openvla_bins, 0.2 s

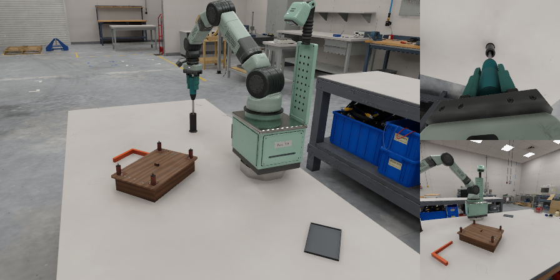R -92 -287 1787, -1 93 37, -77 -24 59, 36. Camera 659, 1 -93 -37

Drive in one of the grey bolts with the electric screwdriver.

127 109 108 128 127 128 1
